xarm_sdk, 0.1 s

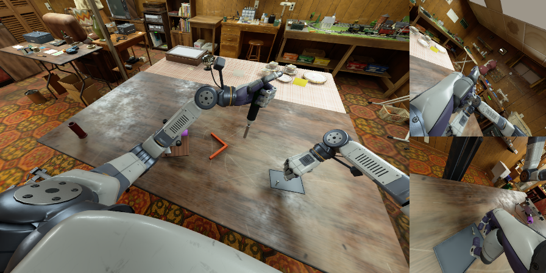R 510 -221 70, 0 1 -100, -65 76 0, 9, tips 17 30 106, 18 64 108, 6 43 74, -10 40 66, -21 39 59. L 527 -47 416, -25 -97 -5, -97 25 -5, 0, tips 54 -100 78, 23 -37 61, 5 -31 62, -11 -28 58, -28 -41 72. Base. Head 22 49. Camera 122 29 657, 60 24 -76, 37 -93 0
right.set_servo_cartesian([509.5, -220.7, 70.3, 179.8, 0.3, -139.1])
right.set_gripper_position(76)
right.move_thumb(17.3, 30.0, 106.0)
right.move_index(17.9, 64.1, 107.6)
right.move_middle(6.4, 43.1, 74.2)
right.move_ring(-9.7, 40.2, 66.0)
right.move_little(-21.3, 39.0, 59.3)
left.set_servo_cartesian([527.2, -47.1, 415.6, -130.2, -85.9, -154.4])
left.set_gripper_position(0)
left.move_thumb(54.0, -99.5, 77.7)
left.move_index(22.8, -36.6, 60.9)
left.move_middle(5.3, -30.6, 62.0)
left.move_ring(-11.1, -28.3, 58.4)
left.move_little(-28.1, -40.6, 72.5)
base.move(0.0, 0.0, 0.0)
head.move(22.0, 49.4)

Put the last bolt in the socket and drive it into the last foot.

right.set_servo_cartesian([507.3, -215.3, 68.3, 180.3, 0.1, -129.6])
right.set_gripper_position(78)
right.move_thumb(17.3, 29.8, 106.1)
right.move_middle(6.4, 42.9, 73.8)
right.move_ring(-9.7, 39.3, 65.5)
right.move_little(-20.9, 38.9, 59.3)
left.set_servo_cartesian([527.1, -47.1, 416.3, -133.6, -85.7, -151.0])
left.move_index(22.0, -38.7, 59.1)
left.move_middle(5.4, -35.9, 56.1)
left.move_ring(-11.1, -32.6, 53.8)
left.move_little(-28.2, -40.5, 70.9)
head.move(21.9, 49.4)
